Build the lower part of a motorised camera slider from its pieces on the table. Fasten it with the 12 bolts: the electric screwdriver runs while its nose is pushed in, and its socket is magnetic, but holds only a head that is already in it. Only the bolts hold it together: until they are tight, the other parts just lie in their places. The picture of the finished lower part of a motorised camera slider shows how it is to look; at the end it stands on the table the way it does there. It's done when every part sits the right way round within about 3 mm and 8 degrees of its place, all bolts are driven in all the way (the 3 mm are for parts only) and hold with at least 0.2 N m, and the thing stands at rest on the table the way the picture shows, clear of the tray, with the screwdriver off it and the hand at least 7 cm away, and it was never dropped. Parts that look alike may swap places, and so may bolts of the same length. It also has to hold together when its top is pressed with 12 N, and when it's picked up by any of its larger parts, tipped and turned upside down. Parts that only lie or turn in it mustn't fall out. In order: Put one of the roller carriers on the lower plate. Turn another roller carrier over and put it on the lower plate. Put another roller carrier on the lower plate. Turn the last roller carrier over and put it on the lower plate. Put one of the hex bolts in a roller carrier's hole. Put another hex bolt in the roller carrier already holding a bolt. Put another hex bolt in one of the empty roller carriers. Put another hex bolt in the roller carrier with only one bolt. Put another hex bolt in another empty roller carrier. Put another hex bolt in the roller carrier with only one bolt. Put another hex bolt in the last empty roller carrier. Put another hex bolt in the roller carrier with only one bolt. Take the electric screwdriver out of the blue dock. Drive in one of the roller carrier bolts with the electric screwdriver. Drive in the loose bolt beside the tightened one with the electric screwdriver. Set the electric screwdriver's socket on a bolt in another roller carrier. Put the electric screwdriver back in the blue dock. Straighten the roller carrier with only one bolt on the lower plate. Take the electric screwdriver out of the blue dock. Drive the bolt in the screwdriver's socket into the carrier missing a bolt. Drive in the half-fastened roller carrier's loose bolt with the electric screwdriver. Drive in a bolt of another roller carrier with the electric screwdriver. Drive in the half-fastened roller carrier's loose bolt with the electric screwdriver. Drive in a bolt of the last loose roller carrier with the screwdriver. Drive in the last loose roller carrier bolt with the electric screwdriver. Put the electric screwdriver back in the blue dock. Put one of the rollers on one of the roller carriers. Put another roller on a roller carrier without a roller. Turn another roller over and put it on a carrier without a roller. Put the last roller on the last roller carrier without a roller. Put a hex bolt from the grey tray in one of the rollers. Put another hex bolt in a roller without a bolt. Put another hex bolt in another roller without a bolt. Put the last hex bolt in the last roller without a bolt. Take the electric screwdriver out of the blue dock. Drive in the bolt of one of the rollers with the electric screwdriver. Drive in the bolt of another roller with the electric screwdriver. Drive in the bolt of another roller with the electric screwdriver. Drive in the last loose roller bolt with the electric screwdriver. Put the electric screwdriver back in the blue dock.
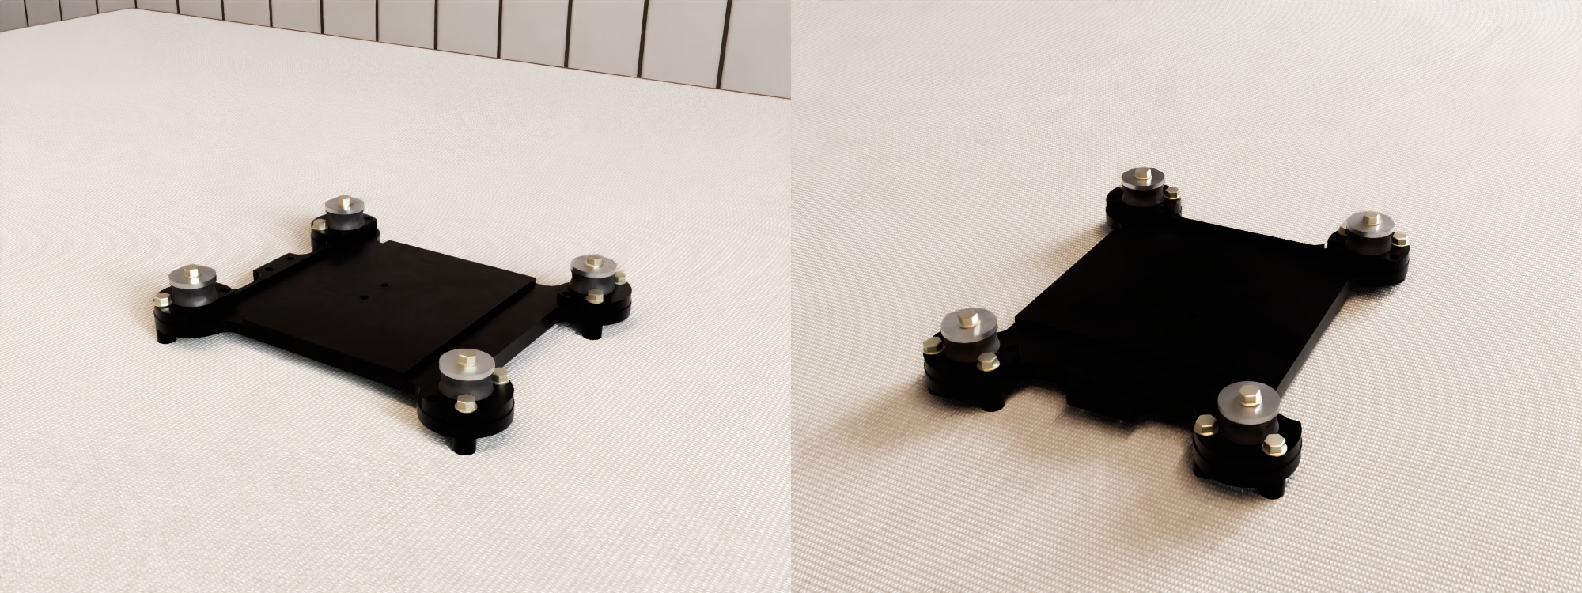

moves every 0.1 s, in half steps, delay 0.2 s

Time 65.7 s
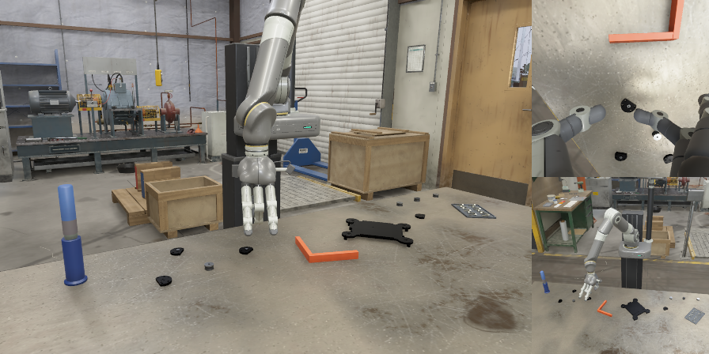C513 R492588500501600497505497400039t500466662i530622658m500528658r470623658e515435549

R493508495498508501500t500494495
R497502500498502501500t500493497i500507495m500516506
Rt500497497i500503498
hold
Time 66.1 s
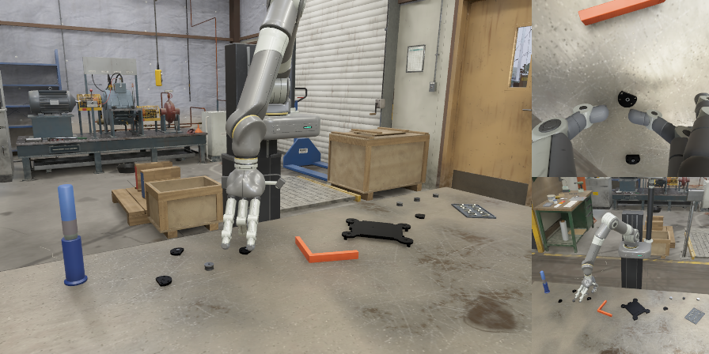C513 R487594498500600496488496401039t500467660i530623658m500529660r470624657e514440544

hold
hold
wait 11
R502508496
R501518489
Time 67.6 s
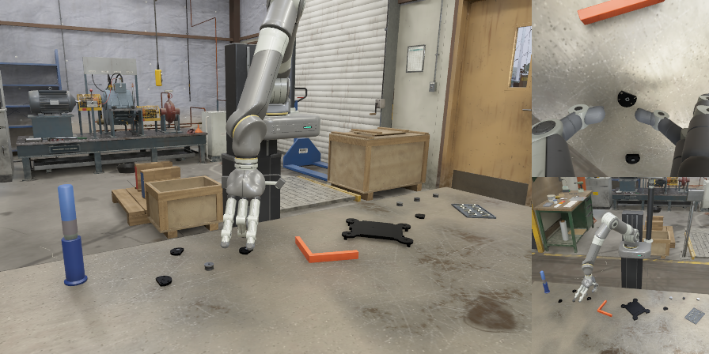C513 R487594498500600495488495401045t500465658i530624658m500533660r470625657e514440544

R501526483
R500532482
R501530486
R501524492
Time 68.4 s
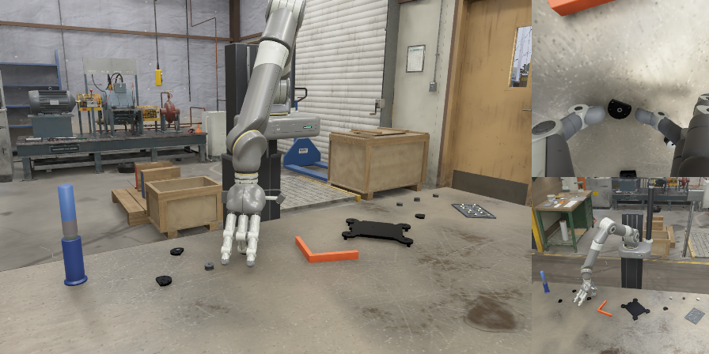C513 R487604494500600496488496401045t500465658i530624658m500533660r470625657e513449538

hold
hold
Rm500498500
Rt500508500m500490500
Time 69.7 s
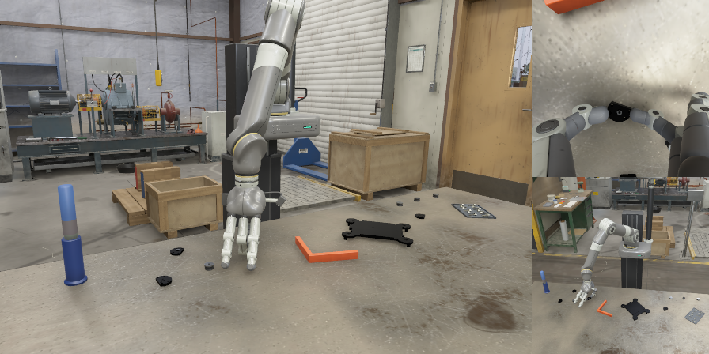C513 R487605494500600495488495401032t500470658i530615665m500525660r470620661e513449538

Ri500501499r500492505
Rr500493505
R500498500i500495503r500494504
R500484500
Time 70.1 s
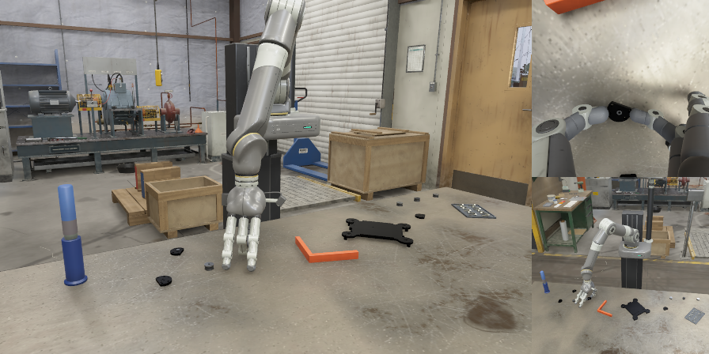C513 R487605494500600495488495401032t500470658i530613666m500525660r470612667e513449538

R504466502
R522450508500498500500i500495503
R544446518500496500500r500499500
R564448527500494500500
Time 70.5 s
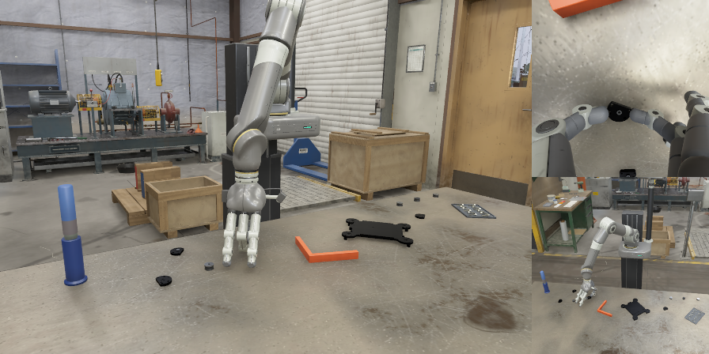C513 R488600494500600495488495401031t500470658i530609669m500525660r470606671e515444542

R577454532501494502500
R587464534501494502500
R593476536502494499500
R592490535502494499500
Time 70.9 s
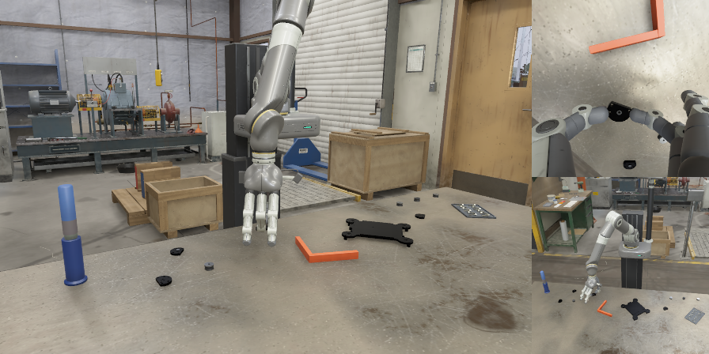C513 R500590499500600495492495400031t500470658i530606671m500525660r470605671e523436549

R592498535501492502500m500496499
R593502536501492502500
R593504536502494499500
R589510537502494499500e553504526
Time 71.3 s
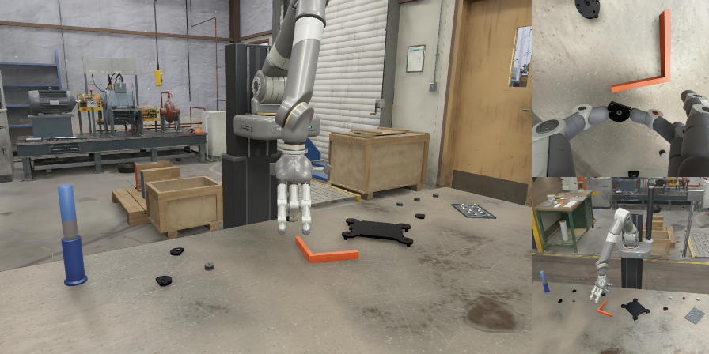C513 R521587507500600495497495400031t500470658i530605671m500525660r470605671e535432558

R587516534500492500500
R583522530500492500500
R570522527
R547516518500498497500
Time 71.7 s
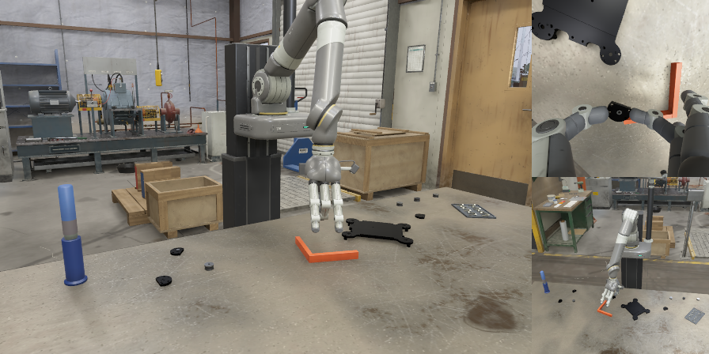C513 R544589516500600495503495400031t500470658i530605671m500524660r470605671e550433565

R527508511499498498500
R510502505500498500500
hold
R499500498
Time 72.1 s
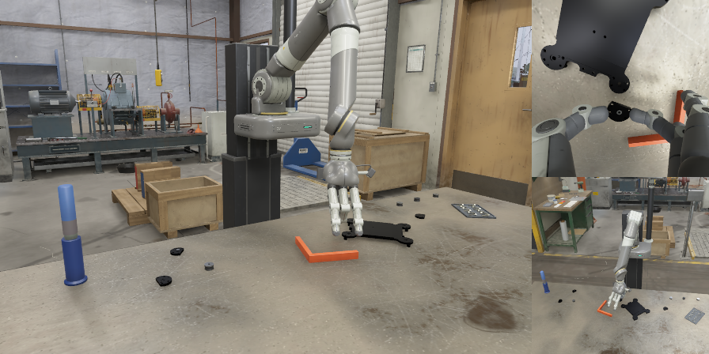C513 R553592519500600495505495400031t500470658i530605671m500524660r470605671e554435566

hold
R500500500
hold
hold
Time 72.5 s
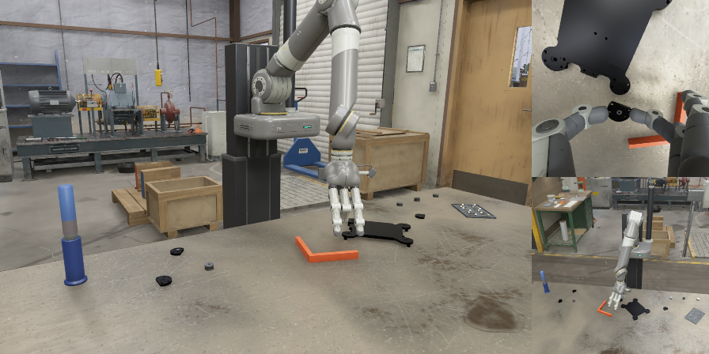C513 R553592519500600495505495400031t500470658i530605671m500524660r470605671e554435566

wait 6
R508506501
R520512499501502502500
R528518500
R534520497503500500500
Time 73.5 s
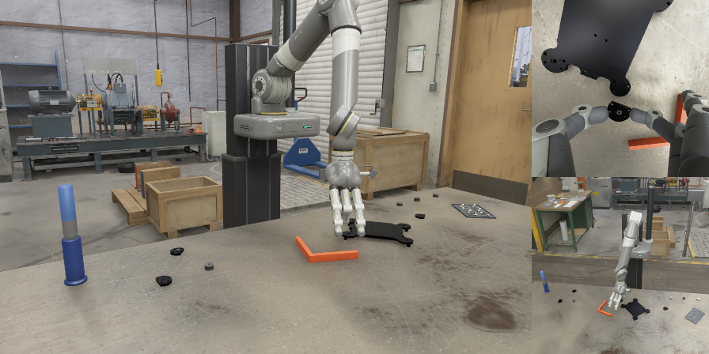C513 R554593519500600496505496400031t500470658i530605671m500524660r470605671e554435566

R526522499
R514522498
R506520500500502500500
R503512500
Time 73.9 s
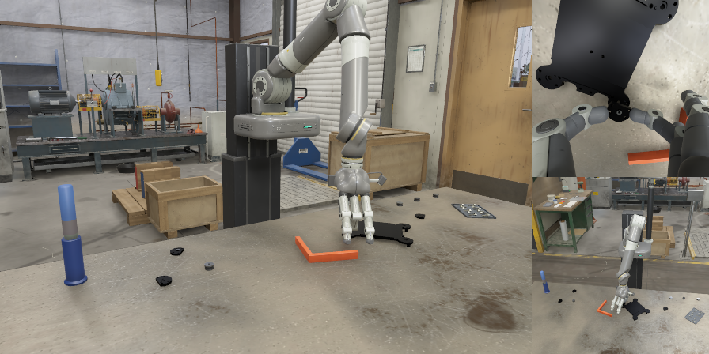C513 R561599519499600498505498400031t500470658i530605671m500524660r470605671e560441565

R501508502
R498506501
R500506500
R500504500
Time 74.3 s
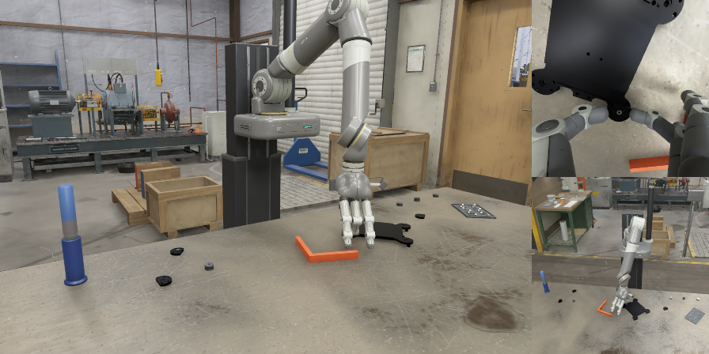C513 R561601519499600497503498400031t500470658i530605671m500524660r470605671e561443564

R500502500
hold
hold
hold
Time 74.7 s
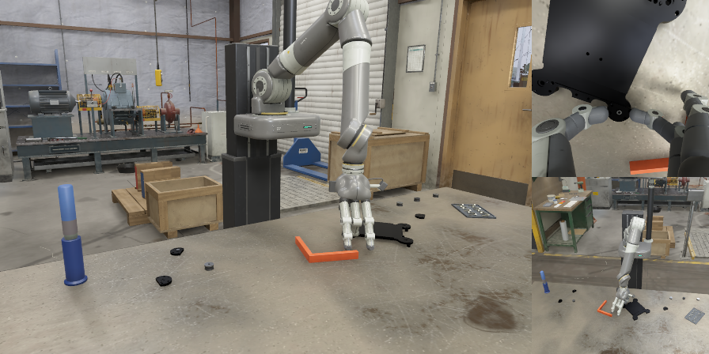C513 R561602519499600497504497400031t500470658i530605671m500524660r470605671e561443563

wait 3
Rm500497499
Rt500501500m500499500
Rt500499500m500501500
Rt500498500m500502500
Rt500496500m500504500
Rt500496500i500503498m500506500r500504498
Rt500498500i500511493r500511493
Ri500514490r500514491
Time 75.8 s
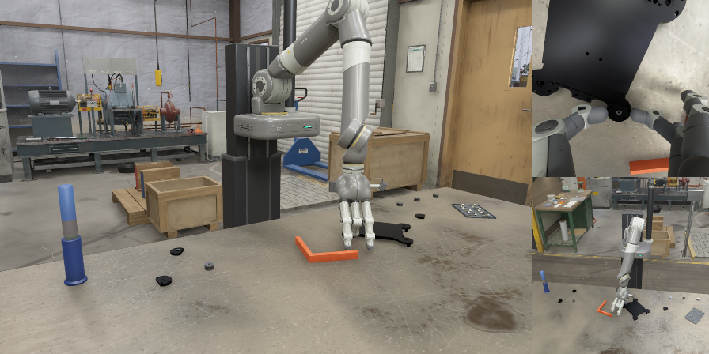C513 R561602519499600497504497400036t500467658i530605671m500527660r470605671e561443563

Ri500514490r500513490
Ri500509493r500509493
Rt500501500i500506495r500504496
Rr500505496
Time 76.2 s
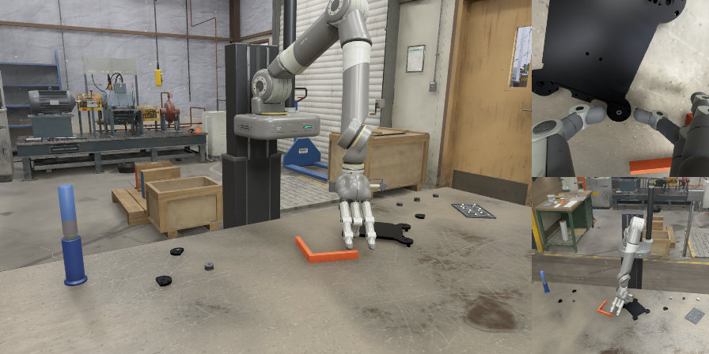C513 R561602519499600497504497400041t500466658i530621661m500531660r470620661e561443563

Ri500502498r500504496
Ri500503497r500505496
hold
hold
Rr500501499
